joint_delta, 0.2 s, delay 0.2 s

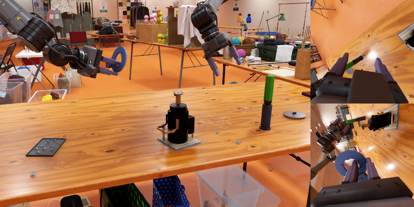R joints -8 53 -38 99 -49 29 -87, 221 -139 1055, -6 95 -31, -6 -32 -95, 27. L joints 6 48 -58 116 10 -75 -2, 385 248 1039, 47 23 -85, -72 -46 -52, 80. Torso joints 718. Base. Camera 1160 -602 1236, -79 53 -29, 56 83 -1

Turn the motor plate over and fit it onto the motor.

R475512515526504538519473 L453541512544449639449495 B500500500
